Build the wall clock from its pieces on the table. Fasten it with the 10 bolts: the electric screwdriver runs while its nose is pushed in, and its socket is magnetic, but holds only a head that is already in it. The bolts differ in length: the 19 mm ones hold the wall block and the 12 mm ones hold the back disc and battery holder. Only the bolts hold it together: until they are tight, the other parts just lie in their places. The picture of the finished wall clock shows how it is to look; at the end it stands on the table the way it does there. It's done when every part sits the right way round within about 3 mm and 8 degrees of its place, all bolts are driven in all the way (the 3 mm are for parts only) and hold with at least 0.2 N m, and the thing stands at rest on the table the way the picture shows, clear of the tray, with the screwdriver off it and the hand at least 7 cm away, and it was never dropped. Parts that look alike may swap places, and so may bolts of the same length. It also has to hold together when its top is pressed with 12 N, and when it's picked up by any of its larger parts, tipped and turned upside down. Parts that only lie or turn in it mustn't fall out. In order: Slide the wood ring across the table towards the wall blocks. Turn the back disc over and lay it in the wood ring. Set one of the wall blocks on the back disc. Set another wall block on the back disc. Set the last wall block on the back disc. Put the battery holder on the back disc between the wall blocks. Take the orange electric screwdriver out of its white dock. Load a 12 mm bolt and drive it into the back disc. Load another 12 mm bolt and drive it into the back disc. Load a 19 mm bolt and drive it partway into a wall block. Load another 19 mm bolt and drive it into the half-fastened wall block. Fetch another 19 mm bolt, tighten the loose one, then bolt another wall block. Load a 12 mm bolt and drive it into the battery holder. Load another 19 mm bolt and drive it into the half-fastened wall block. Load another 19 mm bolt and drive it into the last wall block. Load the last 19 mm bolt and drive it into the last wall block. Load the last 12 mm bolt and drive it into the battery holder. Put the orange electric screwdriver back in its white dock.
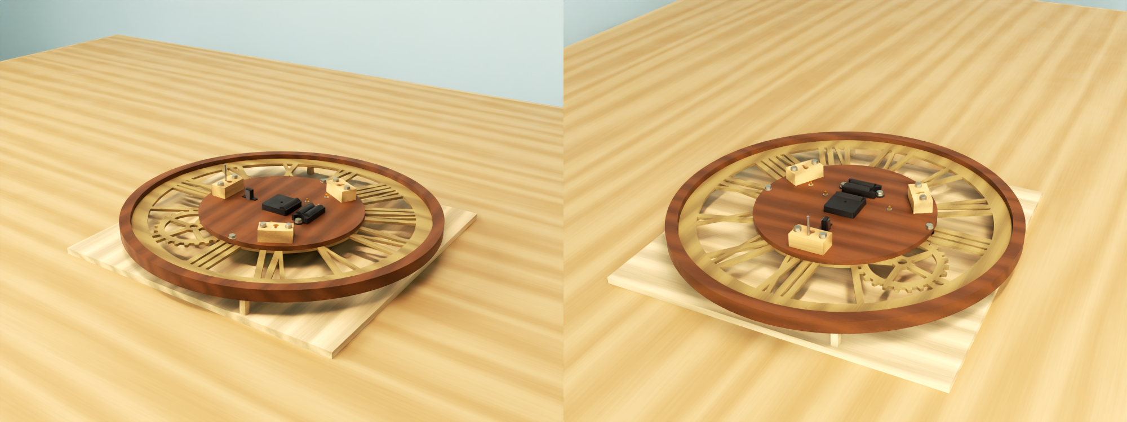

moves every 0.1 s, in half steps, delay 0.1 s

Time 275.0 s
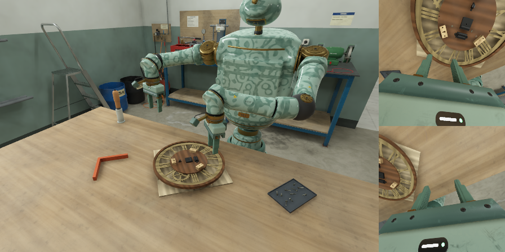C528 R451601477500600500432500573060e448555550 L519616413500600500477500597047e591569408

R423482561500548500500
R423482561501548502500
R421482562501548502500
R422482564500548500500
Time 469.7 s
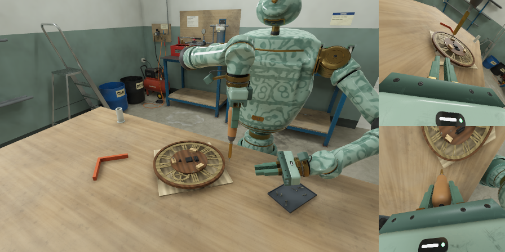C528 R529578394501600500507500600034e498536456 L556621386405527515507471596012e672587404

R408520539 L528512503541482461500
R408518539501500502500 L530512502539480462500
R410518538 L529512500539476462500e489408459
R412518537 L529512500539474462500
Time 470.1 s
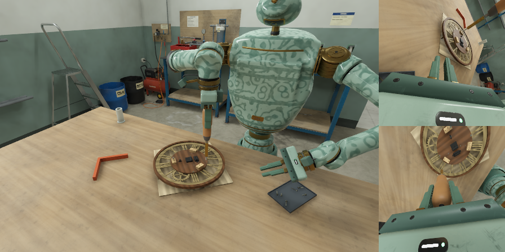C528 R507583403501600500506500600034e481541470 L562624387415551513479443579012e673566393

R410518538 L530512502537472461500
R413518539 L531512503535470462500
R418520536 L530510502533468463500
R430520528 L530510502530466463500e431394479
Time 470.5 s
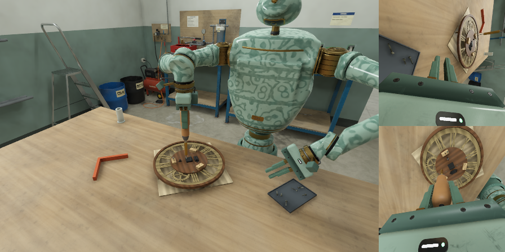C528 R488588411501600500506500600034e473546481 L569626387428568511447435554012e666546387

R451518521 L527508501526468466500
R470514513 L524508501522472471500e448436494
R482512509 L522508504520472472500e470466498
R492508506 L526510502519466468500e479478502
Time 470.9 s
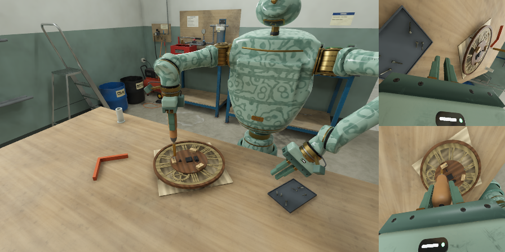C528 R480592414501600500506499600034e470549485 L574628387442581510424442528012e656531385

R498502504 L529508500520458465500e488486501
R502502503 L531510503518456466500e497502499
L532512501517454464500e506514498
L531504499514452467500e506518498
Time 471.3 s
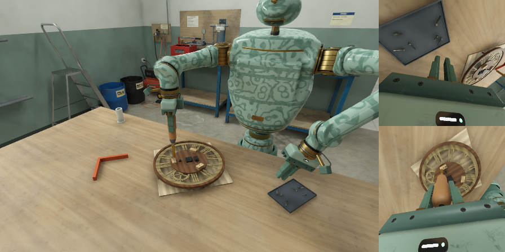C528 R479593414501600500506500600034e470549486 L580630387462592506408462494012e655531385

L534508504511452466500e505526497
L533506502508452468500e503528498
L532506501505452468500e501530497
R501498502 L531510503503454469500e493532497
